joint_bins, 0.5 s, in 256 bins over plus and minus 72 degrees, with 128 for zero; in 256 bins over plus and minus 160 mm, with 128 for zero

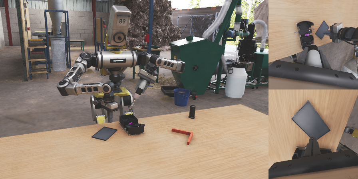R joints 56 36 -63 100 -114 96 126, 442 -147 80, 0 7 -100, -94 -33 -2, 2. L joints 82 39 -71 108 -81 79 -130, 416 50 249, -1 -47 -88, -30 -84 45, 36. Torso joints 392. Base. Camera 1658 -474 643, -89 35 -28, 36 93 3

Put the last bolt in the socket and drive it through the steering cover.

124 139 131 130 143 110 55 0 128 128 128 128 128 128 128 61 128 128 128 128
